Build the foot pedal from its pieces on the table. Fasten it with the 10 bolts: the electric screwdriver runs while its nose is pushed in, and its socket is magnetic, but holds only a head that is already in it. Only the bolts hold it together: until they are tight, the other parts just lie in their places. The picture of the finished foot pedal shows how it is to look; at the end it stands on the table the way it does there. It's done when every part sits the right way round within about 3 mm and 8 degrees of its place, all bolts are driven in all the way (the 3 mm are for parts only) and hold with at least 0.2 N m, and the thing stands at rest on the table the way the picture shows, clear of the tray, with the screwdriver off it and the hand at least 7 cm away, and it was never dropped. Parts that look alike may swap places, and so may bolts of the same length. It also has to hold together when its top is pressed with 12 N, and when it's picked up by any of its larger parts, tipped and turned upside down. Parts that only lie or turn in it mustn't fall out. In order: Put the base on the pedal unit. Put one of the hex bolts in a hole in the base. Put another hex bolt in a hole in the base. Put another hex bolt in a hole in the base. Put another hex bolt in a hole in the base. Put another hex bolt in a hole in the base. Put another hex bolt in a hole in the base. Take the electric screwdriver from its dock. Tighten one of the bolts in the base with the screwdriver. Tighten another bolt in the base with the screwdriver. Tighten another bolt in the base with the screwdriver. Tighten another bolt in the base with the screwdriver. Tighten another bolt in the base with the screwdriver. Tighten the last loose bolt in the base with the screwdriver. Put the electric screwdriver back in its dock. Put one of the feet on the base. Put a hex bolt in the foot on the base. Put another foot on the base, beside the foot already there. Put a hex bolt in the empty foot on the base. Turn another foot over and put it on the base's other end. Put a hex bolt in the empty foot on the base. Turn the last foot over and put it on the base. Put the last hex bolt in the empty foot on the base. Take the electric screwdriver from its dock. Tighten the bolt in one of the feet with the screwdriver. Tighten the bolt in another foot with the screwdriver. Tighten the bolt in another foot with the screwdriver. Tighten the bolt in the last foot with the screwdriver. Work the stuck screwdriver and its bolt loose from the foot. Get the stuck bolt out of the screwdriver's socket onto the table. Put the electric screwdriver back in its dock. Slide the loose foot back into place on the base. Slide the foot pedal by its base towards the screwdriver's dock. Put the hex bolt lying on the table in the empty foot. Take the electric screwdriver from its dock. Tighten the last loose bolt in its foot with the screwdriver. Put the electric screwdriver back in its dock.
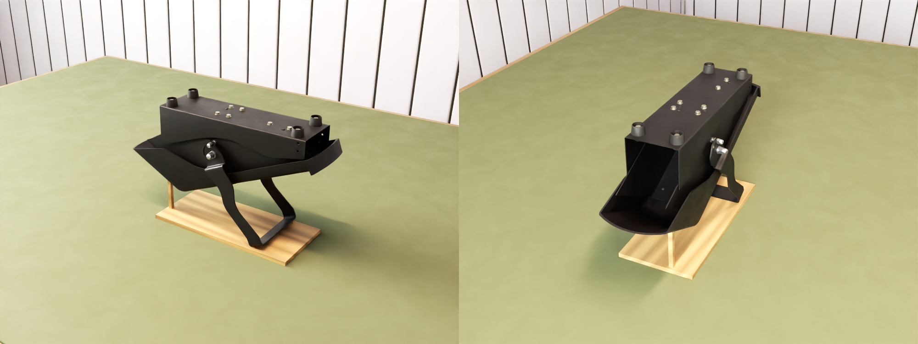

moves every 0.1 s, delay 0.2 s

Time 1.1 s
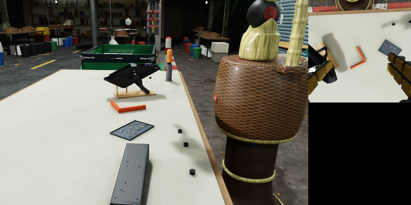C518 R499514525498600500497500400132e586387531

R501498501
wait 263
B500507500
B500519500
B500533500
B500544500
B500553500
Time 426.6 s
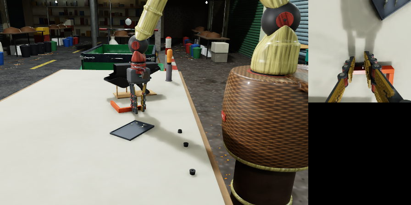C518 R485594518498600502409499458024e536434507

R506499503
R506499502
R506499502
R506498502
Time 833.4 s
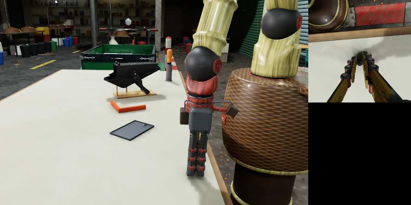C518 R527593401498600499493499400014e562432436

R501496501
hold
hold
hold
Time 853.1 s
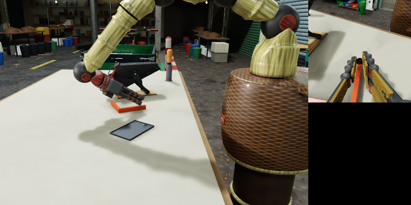C518 R481585526572551547555499416015e508474491

R502501499509500486500
hold
R502499500502500497500
R501498501
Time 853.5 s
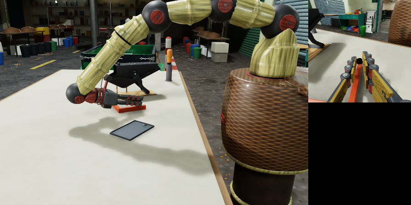C518 R481586525581526553555500416015e503496488

hold
hold
hold
hold
R502498500
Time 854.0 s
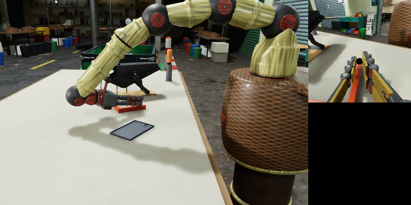C518 R481586525581525553554500416015e503499487

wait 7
R501499502
R501501503
R501503504
R501505503
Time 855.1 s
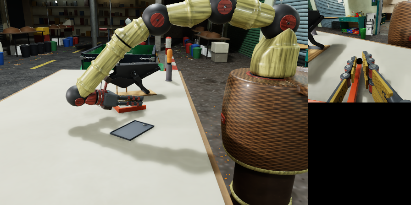C518 R481586525581525553555500416015e503499487

R502505502
R502505500500499500500
R502505500
R502504500
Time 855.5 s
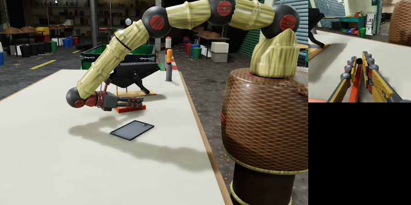C518 R481588526581525553554500416015e503501488

hold
R501500502
R501500501
R501500501
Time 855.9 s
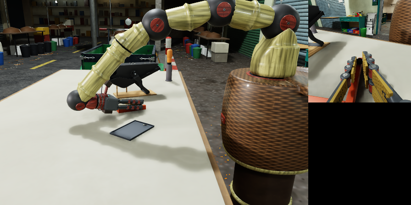C518 R481590526581525553555500417015e503503487

R501498501
hold
hold
hold
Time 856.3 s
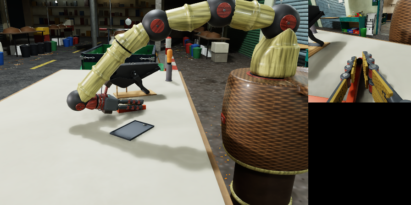C518 R481590526581525553555500416015e503503488

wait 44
R502499501500500500521
hold
hold
hold
hold
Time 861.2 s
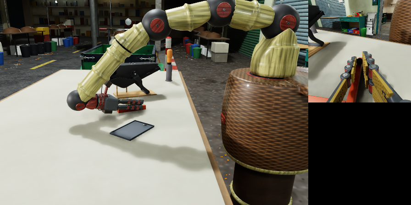C518 R481590526581525553555500417015e503503488

R501498500
hold
hold
R501498501499500501500
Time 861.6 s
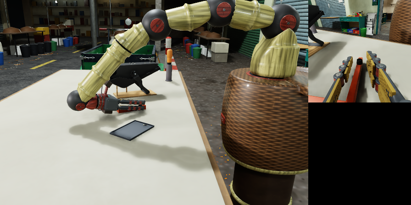C518 R481590526581525553555500417036e503503488

R501496501497500505500
R501493501494500509500
R502491502490500515500
R503490502487500520500
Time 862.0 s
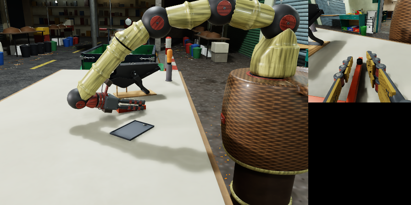C518 R481590526580529553555500417036e503501488

R502490502484501523500
R501492502484501523500
R501494502484501523500
R501494502484500523500
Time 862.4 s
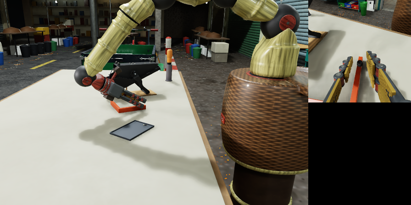C518 R482587527568558545555500417036e507476490

R501494502484500524500
R502494503484500524492
R503495503483501523500
R503496503483500523500
